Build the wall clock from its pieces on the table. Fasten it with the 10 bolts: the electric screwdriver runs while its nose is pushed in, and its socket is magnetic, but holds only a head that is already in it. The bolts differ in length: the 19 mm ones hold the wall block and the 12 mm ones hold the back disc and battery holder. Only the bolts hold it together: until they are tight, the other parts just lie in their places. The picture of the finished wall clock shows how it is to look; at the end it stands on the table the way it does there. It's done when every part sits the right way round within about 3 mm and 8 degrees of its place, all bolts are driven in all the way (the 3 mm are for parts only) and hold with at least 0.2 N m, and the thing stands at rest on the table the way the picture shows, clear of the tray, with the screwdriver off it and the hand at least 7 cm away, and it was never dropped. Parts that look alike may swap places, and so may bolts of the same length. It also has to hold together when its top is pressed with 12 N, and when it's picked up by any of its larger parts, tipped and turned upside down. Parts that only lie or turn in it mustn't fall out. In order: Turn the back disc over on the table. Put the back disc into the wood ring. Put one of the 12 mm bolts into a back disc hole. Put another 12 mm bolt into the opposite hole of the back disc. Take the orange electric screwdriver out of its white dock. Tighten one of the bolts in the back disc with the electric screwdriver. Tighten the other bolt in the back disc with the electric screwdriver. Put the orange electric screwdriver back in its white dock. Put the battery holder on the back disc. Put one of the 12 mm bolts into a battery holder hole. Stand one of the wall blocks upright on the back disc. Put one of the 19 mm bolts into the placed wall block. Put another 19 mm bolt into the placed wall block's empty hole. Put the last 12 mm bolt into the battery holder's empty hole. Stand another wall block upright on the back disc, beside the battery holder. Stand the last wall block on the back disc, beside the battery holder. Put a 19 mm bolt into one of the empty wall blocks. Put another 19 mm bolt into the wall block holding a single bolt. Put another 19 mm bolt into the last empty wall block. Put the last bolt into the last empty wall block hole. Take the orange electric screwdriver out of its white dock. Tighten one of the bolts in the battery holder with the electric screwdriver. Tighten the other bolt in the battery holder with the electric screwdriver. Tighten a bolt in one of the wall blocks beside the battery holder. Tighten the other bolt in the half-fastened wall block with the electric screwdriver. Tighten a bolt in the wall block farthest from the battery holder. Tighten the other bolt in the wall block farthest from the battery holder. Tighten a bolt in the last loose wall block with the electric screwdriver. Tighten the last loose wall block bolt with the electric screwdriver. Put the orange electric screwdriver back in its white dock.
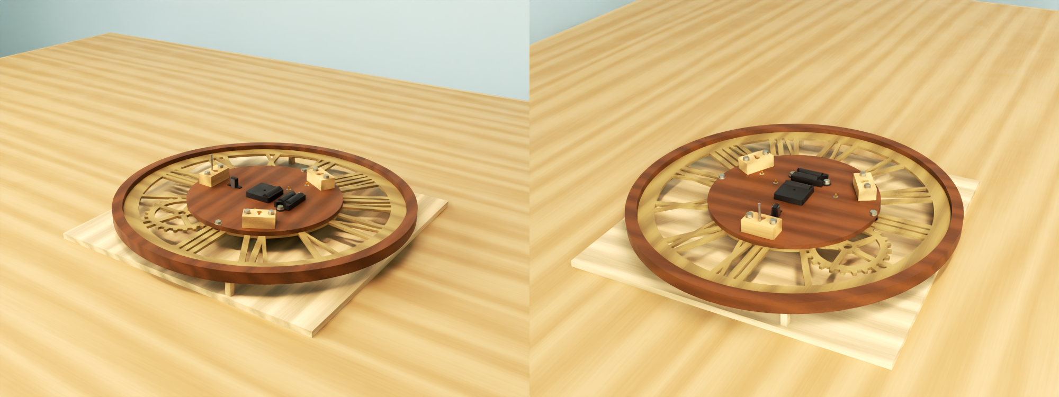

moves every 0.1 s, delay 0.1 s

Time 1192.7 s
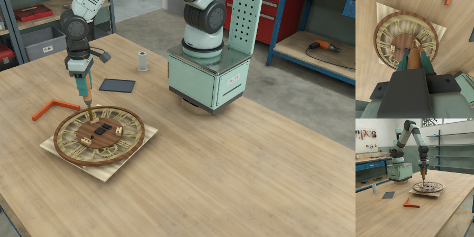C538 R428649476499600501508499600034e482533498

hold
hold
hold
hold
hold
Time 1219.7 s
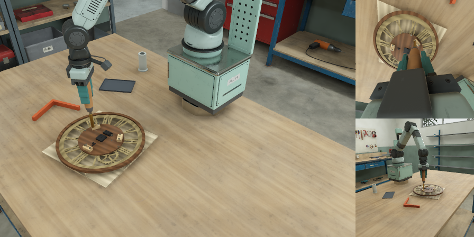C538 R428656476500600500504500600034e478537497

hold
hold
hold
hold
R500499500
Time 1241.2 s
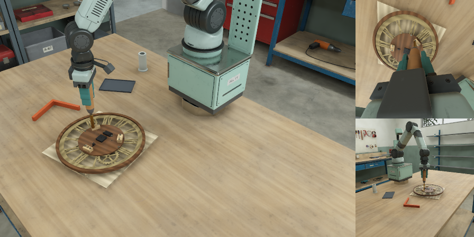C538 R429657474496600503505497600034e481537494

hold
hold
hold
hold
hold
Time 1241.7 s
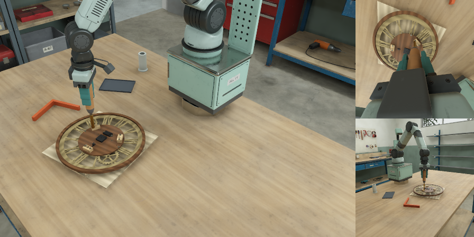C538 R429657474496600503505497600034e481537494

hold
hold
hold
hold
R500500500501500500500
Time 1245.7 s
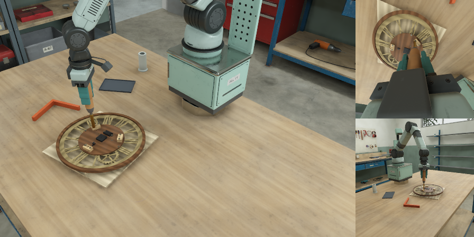C538 R428657475499600502504498600034e479537496

hold
hold
hold
hold
hold
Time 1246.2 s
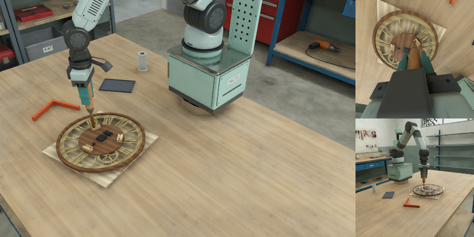C538 R428657475499600502504498600034e479537496

hold
hold
hold
hold
hold
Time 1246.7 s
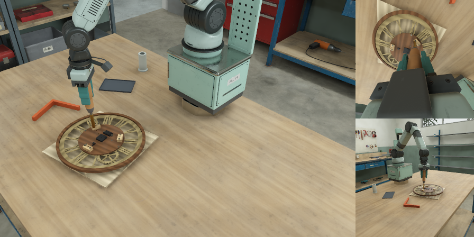C538 R428657475499600502504498600034e479537496

hold
hold
hold
R500502502498499500500
R500502502498498500500
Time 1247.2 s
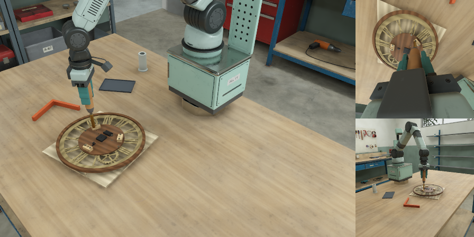C538 R428657475499600502504498600034e479537496

R500501502498496500500
R500501502498495500500
R500501502498496500500
R499501502498497500500
hold
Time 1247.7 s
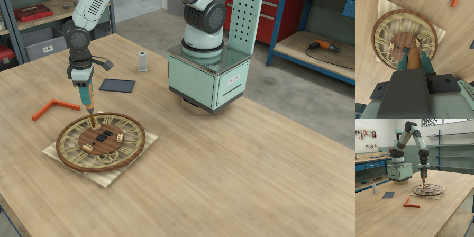C538 R429656475499600502497498600034e478537497

hold
hold
hold
hold
hold
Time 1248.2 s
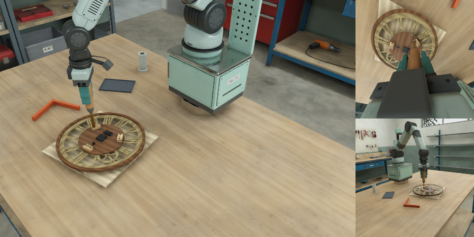C538 R428656475499600501496499600034e478537497

hold
hold
hold
hold
hold
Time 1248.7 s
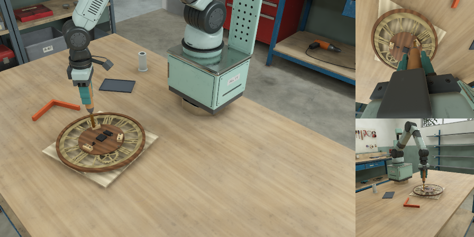C538 R428656475499600501496498600034e478537497

hold
hold
hold
hold
hold
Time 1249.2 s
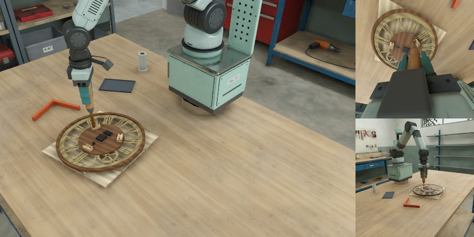C538 R428656475499600502496498600034e478537497

R500502501498499500500
R500502501498498500500
R500502501498496500500
R500501501498495500500
R500501501498496500500
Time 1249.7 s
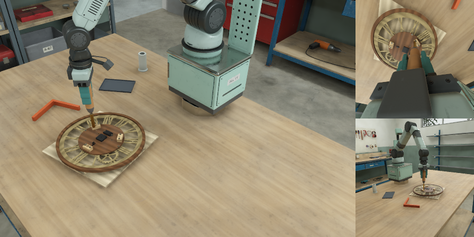C538 R428657475499600502492498600034e478537497

R500502501498497500500
R500502501498498500500
hold
hold
hold
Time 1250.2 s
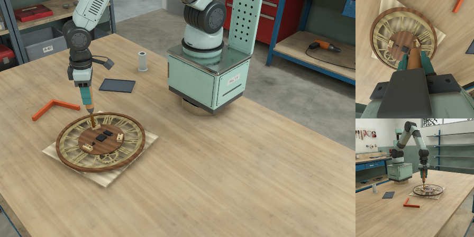C538 R429657475499600502487498599034e478536497

hold
hold
hold
hold
R499501502
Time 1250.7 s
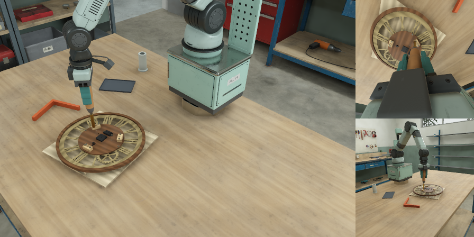C538 R429657475498600502487498599034e478536497

hold
hold
hold
hold
hold
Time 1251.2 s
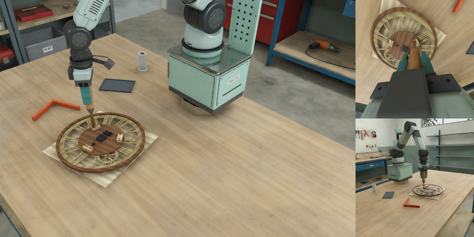C538 R429657476499600502487498599034e478536498

hold
hold
hold
hold
hold
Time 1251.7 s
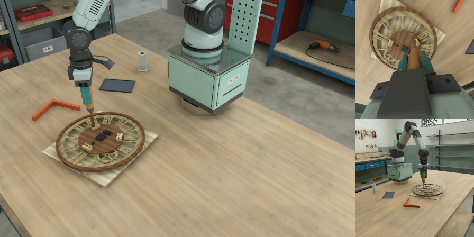C538 R429656476499600502487498599034e478536497

hold
hold
hold
hold
hold
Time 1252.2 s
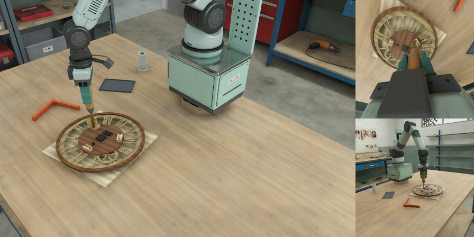C538 R429657476500600500487500599034e477536499

hold
hold
hold
hold
hold
hold
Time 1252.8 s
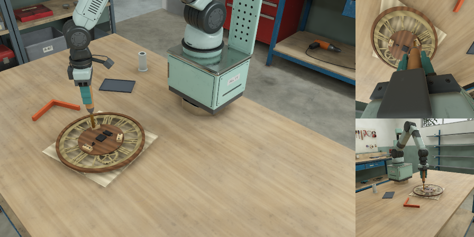C538 R429657476500600500487500599034e477536499

hold
hold
hold
hold
hold
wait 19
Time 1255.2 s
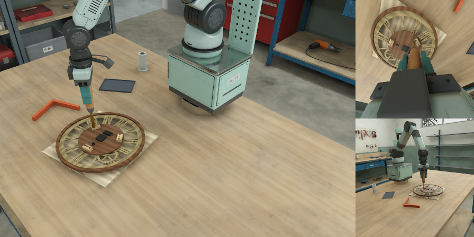C538 R429657476499600500487500599034e477536499

hold
hold
hold
hold
hold
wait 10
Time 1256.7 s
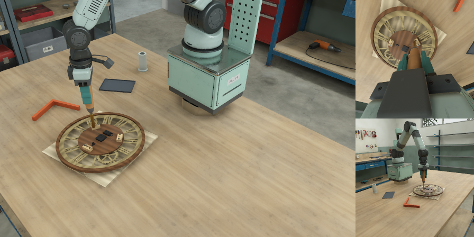C538 R429657476499600500487500599034e477536499

hold
hold
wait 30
R500501499
R500501498501500501500
R501501497502500502500
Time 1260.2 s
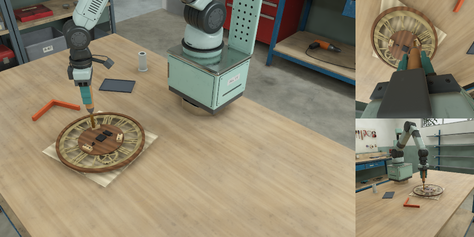C538 R429657476499600500487500599034e477536499

R501501497502500502500
R501501497502500502500
R501501496503500502500
R501501496503500502500
R501501497502500502500
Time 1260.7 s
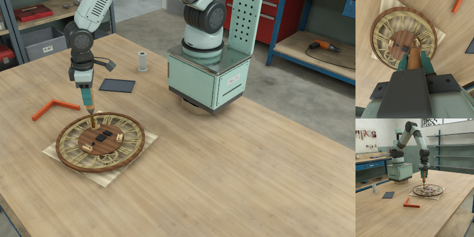C538 R429657474496600505487495599034e480537495

R501501497502500502500
R501501498
hold
R500501500500500501500
hold
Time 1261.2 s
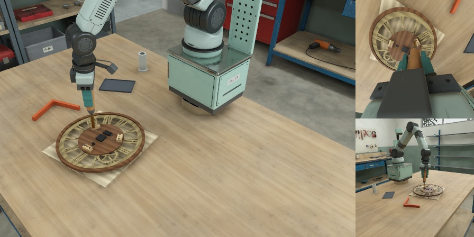C538 R430657473494600508488491599034e482537492

hold
hold
hold
hold
hold
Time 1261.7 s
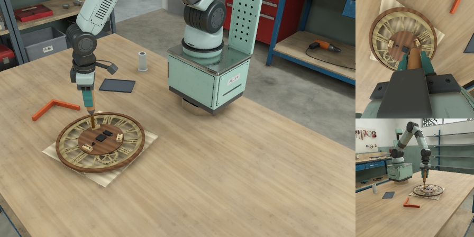C538 R430657473493599508488491599034e482537492

hold
hold
hold
hold
hold
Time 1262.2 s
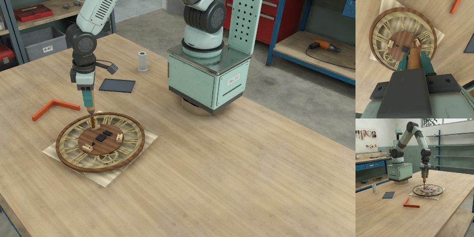C538 R430657473493599508488491599034e482537492

hold
hold
hold
hold
hold
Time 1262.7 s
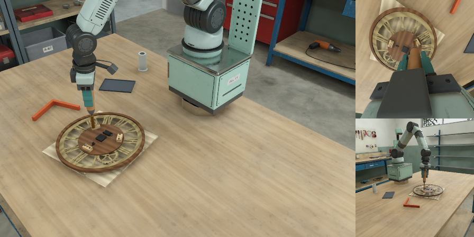C538 R430657473493599508488491599034e482537492

hold
hold
hold
hold
hold
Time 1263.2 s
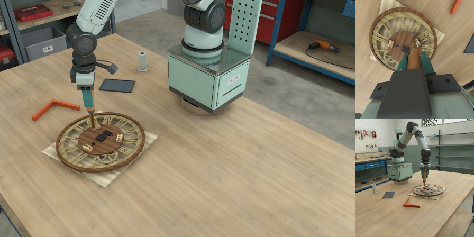C538 R430657473493599508488491599034e482537492

hold
hold
hold
hold
hold
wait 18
